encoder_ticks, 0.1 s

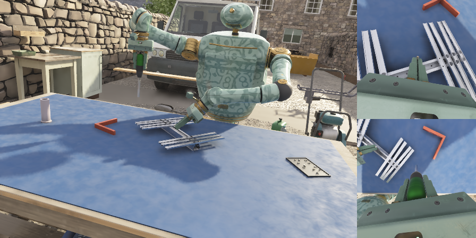R joints 137 62 -113 101 -113 118 -22, 481 -361 295, 0 0 -100, 31 -95 0, 34. L joints 80 11 -94 85 -134 43 6, 533 -129 59, 29 -65 -71, -91 -41 0, 2. Torso joints 258. Base. Camera 1591 231 457, -90 -31 -31, -35 93 9
3608,2759,759,3197,767,3390,1799,34,2960,2177,981,3021,526,2536,2118,2,258,0,0,2048

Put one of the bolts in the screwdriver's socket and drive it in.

3609,2759,759,3197,767,3391,1798,24,2959,2178,980,3019,526,2535,2116,0,258,0,0,2048
